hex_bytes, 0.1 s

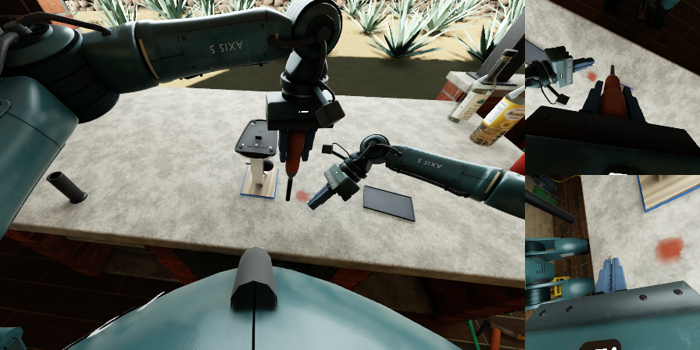R 142 460 320, -65 72 -27, 9 42 90, 2. L 63 265 305, 1 100 -2, -100 1 -6, 34. Base. Camera 536, 0 73 68, 100 0 0

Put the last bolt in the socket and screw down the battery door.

8907E887C7E4856652FFF800800800800800800FFD800800800
